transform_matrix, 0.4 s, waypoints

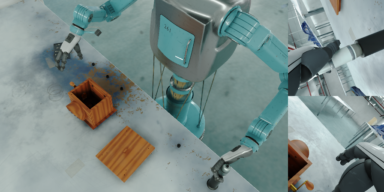R 516 -271 237, 18 3 -98, 97 17 18, 96, tips 15 -12 123, 21 106 124, 4 106 125. L 387 544 160, 65 63 -44, -71 70 -4, 0, tips 65 -95 80, 23 -80 105, 5 -84 111. Base. Camera 802 526 1042, -41 -43 -80, -74 67 1
right matrix: -0.175 0.968 0.179 0.516 0.985 0.172 0.028 -0.271 -0.004 0.181 -0.983 0.237; gripper: 0.096; thumb: 0.015 -0.012 0.123; index: 0.021 0.106 0.124; middle: 0.004 0.106 0.125
left matrix: -0.280 -0.709 0.647 0.387 -0.337 0.703 0.626 0.544 -0.899 -0.043 -0.436 0.160; gripper: 0.000; thumb: 0.065 -0.095 0.080; index: 0.023 -0.080 0.105; middle: 0.005 -0.084 0.111
base: 0.000 0.000 0.000

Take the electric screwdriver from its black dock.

right matrix: -0.175 0.968 0.179 0.516 0.985 0.172 0.028 -0.271 -0.003 0.181 -0.983 0.237
left matrix: -0.281 -0.709 0.647 0.387 -0.337 0.704 0.625 0.544 -0.898 -0.043 -0.437 0.145; thumb: 0.060 -0.098 0.079; index: 0.023 -0.071 0.099; middle: 0.005 -0.073 0.104
